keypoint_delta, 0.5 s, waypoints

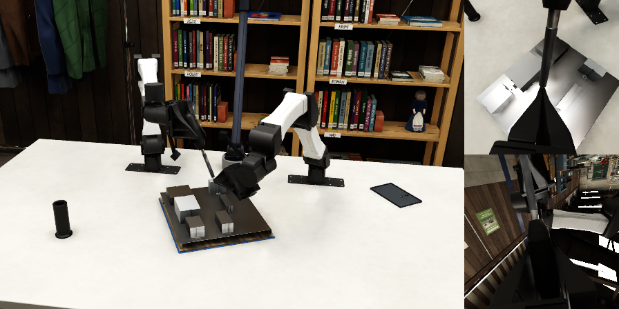R -89 526 1348, 80 -9 -59, 60 5 80, 32. L -34 643 1299, -62 70 36, 61 15 78, 1. Camera 791, 1 40 92, 100 -2 0

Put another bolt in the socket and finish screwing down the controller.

R505500507495503497487499477 L503501503493497496501501501
